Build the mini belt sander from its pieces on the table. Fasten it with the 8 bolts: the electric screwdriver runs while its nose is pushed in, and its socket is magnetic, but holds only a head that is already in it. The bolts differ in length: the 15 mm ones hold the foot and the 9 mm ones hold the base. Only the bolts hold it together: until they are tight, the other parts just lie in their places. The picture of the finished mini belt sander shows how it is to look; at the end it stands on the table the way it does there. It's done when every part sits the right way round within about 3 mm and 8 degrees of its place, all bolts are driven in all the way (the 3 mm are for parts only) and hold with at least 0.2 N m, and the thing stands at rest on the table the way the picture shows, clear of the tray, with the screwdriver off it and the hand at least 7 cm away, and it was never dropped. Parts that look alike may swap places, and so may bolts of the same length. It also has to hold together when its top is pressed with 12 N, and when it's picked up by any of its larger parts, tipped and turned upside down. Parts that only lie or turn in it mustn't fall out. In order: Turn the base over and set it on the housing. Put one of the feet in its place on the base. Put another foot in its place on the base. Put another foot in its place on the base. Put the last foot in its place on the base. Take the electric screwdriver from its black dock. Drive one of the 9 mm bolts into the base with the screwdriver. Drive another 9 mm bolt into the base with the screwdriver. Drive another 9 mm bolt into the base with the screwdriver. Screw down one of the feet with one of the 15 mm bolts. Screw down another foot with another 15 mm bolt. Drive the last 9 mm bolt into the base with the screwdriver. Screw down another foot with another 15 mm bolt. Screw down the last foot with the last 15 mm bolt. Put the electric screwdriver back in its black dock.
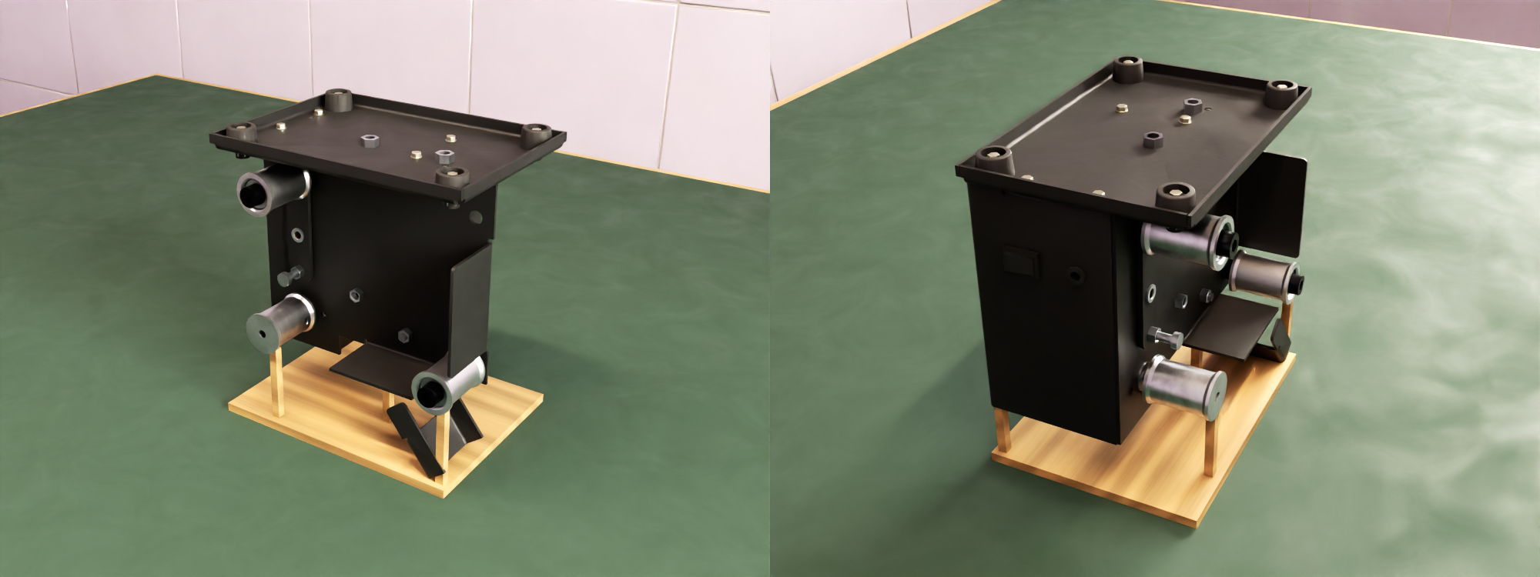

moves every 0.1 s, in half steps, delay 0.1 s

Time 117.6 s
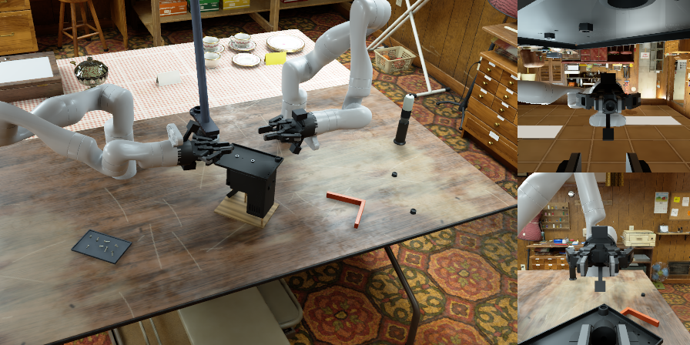C536 R488730603591507541541502409019e338708573 L513727615409500458542500409034e588652673

R558484535506500485500
R545492526
R536496518502502497500
R523498508501502498500
R515500506
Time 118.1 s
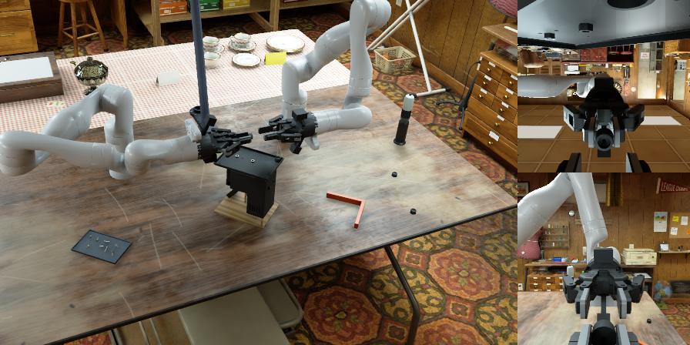C536 R499727610591499541541502409019e348720565 L513727615409500458542500409034e588652673

hold
hold
hold
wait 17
L498500499
L495500497
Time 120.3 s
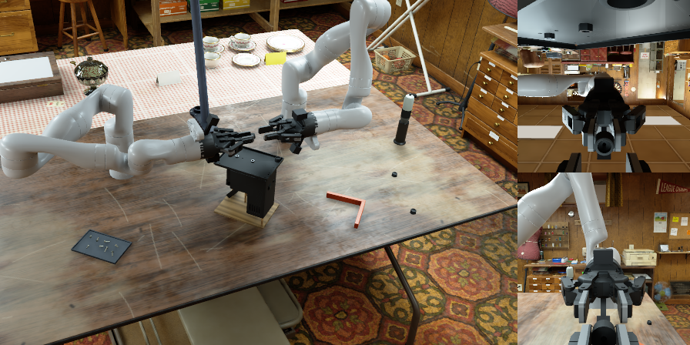C536 R500727610591499540540501409019e349721565 L513727615409500458542500409034e588652673

L489500496
L482500492
L477502492
L478502490
L483502493
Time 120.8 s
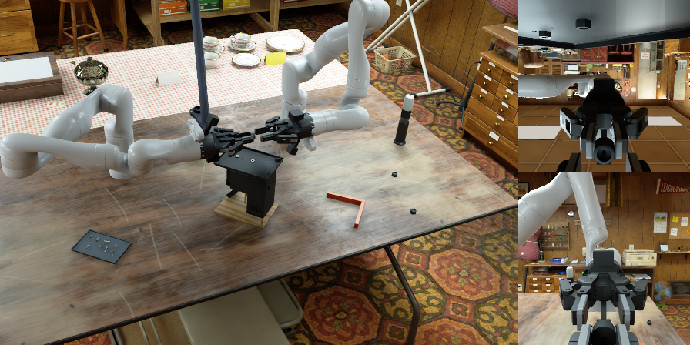C536 R500727610591499540540501409019e349721565 L509728613409500458542500409034e586652671

L489500496
L495500497
hold
hold
hold
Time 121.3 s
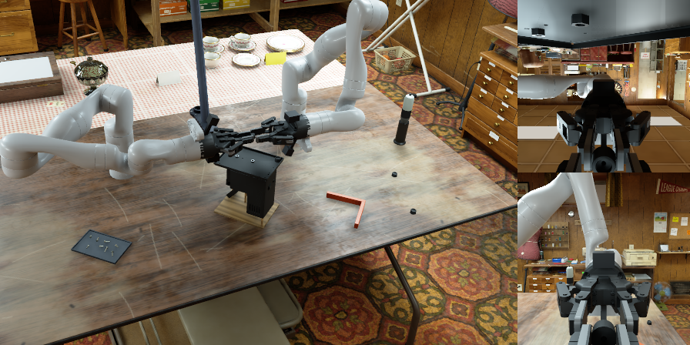C536 R500727610591499540540501409019e349721565 L507728612409500458542500409034e585652670

L500500500500500500466
hold
hold
hold
hold
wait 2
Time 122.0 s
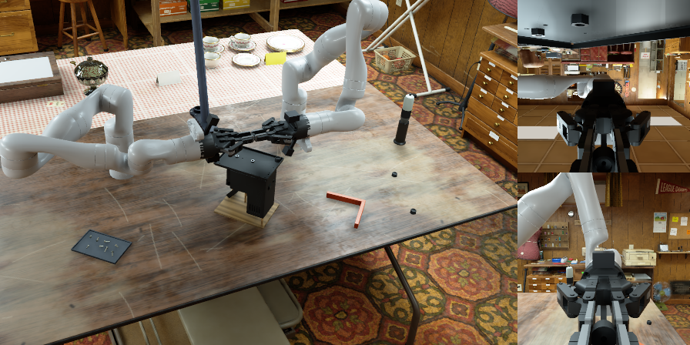C536 R500727610591499540540502409019e349721565 L507728612409500458542500409017e585652670

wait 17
R500500500500500500516
hold
hold
hold
hold
hold
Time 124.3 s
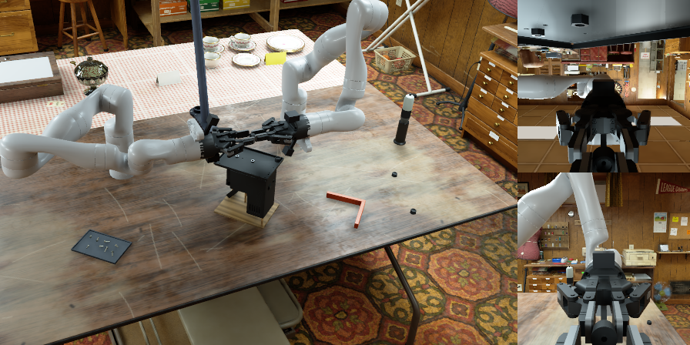C536 R500727610591499540540502409035e349721565 L507728612409500458542500409017e585652670

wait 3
R497500498
R490498497
R483500493 L500500500501500498500
R476500489499500502500 L499502497503500495500
R468502484497500505500 L501504494505500487500
R463500481494500510500 L502506492508500482500
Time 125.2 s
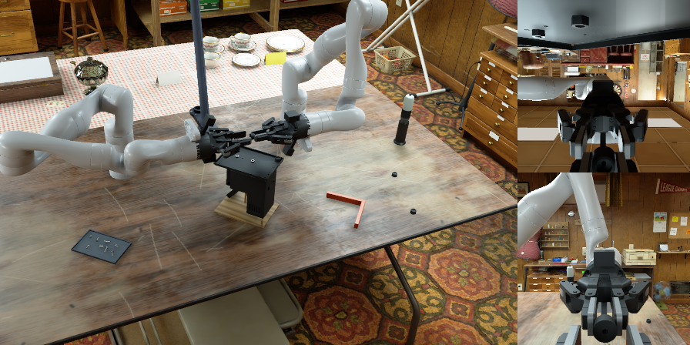C536 R496727608592500540540501408035e343717568 L507728612409503458542500409017e583650672

R458500481493500517500e466400540 L503508490511500476500
R456500477491500520500 L504510489513500473500
R454502476488498525500 L505510487514500467500
R454502476487498532500 L506512485515500462500
R452504475486500533500e512344580 L503512486516500461500
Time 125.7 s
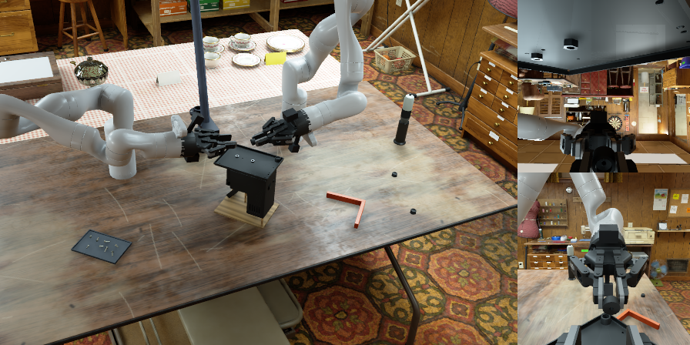C536 R484728602590519540540501408035e337686581 L508731609412528460541500409017e570639682

R453506473485500535500 L506512485517498462500
R454506472484498537500 L506512485516498463500e433470533
R455504474484498537500 L507512483516500463500e425478522
R453504473484498537500 L504512484516500463500e422484516
R451504472484500537500 L504512484516500461500e424488512
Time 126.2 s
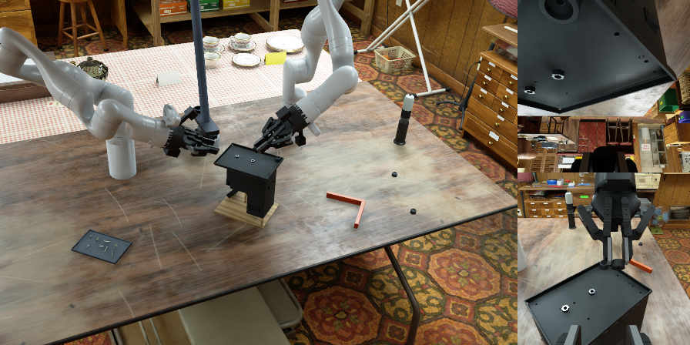C536 R472729595579551535540501408035e345654603 L510734605427560467541500409017e553632689

R452506475484500537500 L505512487516500461500e426494504
R454508476484498537500 L506512485517500462500e431500495
R456508477485498535500 L506512485516500463500
R455506474485500535500 L505514487516500463500
R453506473485500535500 L507516488516500463500
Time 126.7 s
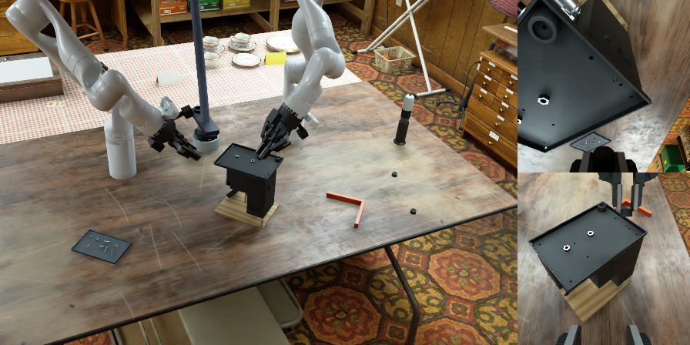C536 R459731589559577526539501408035e359639618 L512736601451584477541499409017e538632688

R452506475484498537500 L507514488517500462500
R453508473484498537500 L507516488517500462500
R455508474484498537500 L505514487516502463500
R453508473484500537500 L506514490517502466500
R453506473482500536500 L505512491516500468500
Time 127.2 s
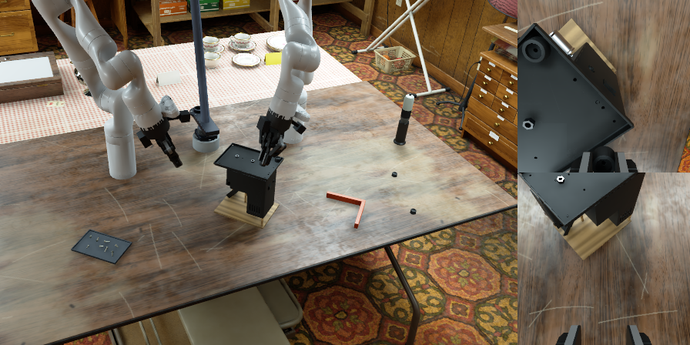C536 R446733582531594514540500408035e372632626 L514738597480597489541498409017e526637679

R457506475484500532500 L504512493513500473500
R462506478486498529500 L503512495510500478500
R470504480488498525500 L504508498508500486500
R477504484491500520500 L501504498505502491500
R485502489495500513500
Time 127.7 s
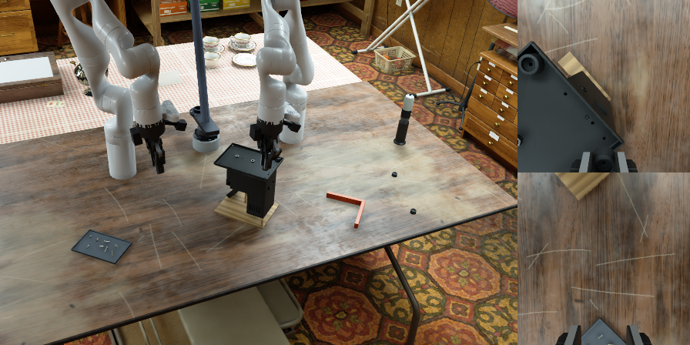C536 R436734576507600502540499408035e379630627 L514740596499600498541499409017e518643673

R490502494497500510500
R497500498
hold
hold
R500500500
hold
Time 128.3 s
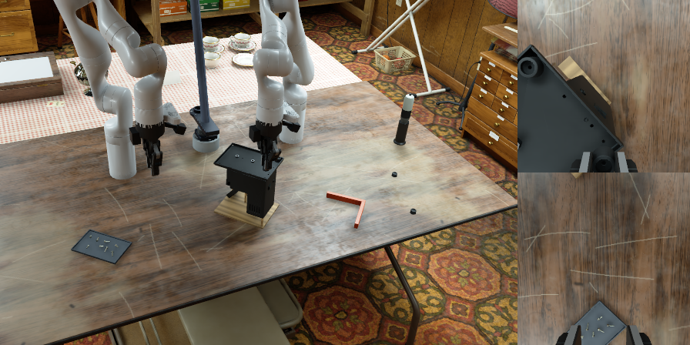C536 R434734575501600500540500408035e380630627 L515740596500600499540499409017e518643673

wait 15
L500504500
L500508500
L497518501
L497524501
L500524500
L500520500
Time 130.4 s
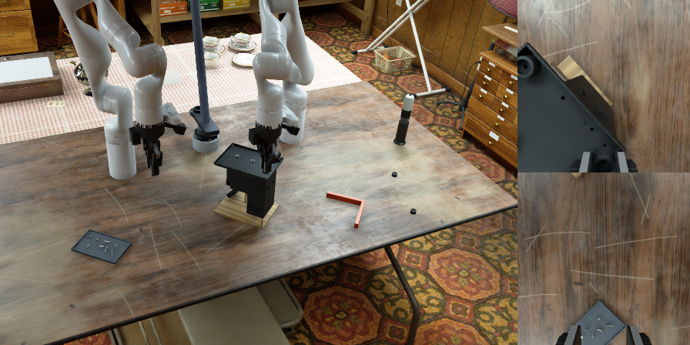C536 R434734575501600500540500408035e380630627 L514744596500600499540499409017e517644672

L501516498
L500512500
L500506500
L500504500
L500504500
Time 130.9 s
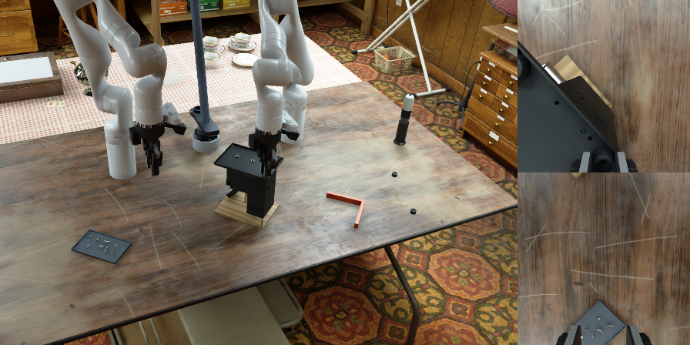C536 R434734575501600500540500408035e380630627 L514747596500600499540499409017e517644671

L500502500
hold
L500500500500500500515
L500500500500500500513
hold
hold
